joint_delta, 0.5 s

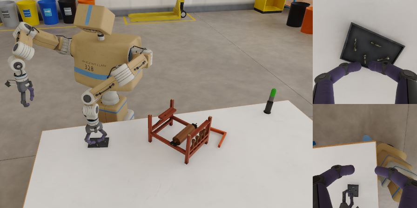R joints 129 11 -128 73 -73 43 -56, 470 -220 247, -1 0 -100, -93 -37 1, 35, tips 0 -27 130, 0 25 131. L joints 101 3 -127 80 -55 15 125, 427 129 22, 0 0 -100, -72 69 0, 12, tips 0 15 130, 0 -14 130. Torso joints 449. Base. Camera 1318 775 1006, -79 -26 -56, -31 95 1

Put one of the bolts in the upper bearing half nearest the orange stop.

R501500500499499501500501i500500500 L474495494488512478497501t500501500i500500500
